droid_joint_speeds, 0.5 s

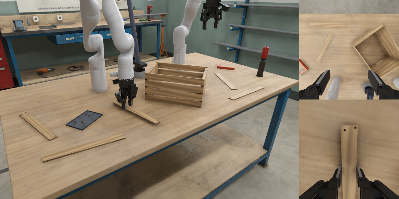R joints -17 36 -26 128 40 24 150, 387 -318 33, -1 0 -100, -19 98 0, 32. L joints -24 20 -63 81 18 90 142, 430 197 375, 0 0 -100, 1 -100 0, 85. Camera 1245 -786 534, -73 52 -44, 58 82 0

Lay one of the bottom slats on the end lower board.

[-0.55, -0.14, -0.44, -0.14, -0.59, 0.29, 0.17, 1.00, 0.52, 0.35, 0.16, -0.17, 0.21, -0.11, -0.32, 0.00]
